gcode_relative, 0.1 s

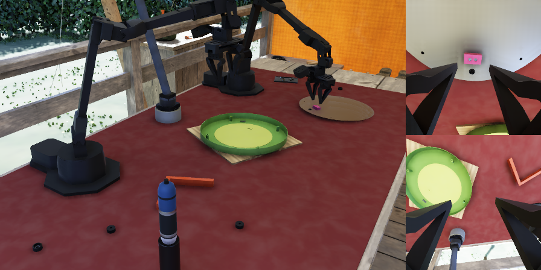R 327 -136 258, 2 -5 -100, -6 -100 4, 66. L 445 391 51, -1 -2 -100, 80 -59 0, 48. Camera 879 -1085 589, -50 75 -43, 83 55 0

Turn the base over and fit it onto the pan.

T2 G91 G1 X0.6 Y0.1 Z-1.0
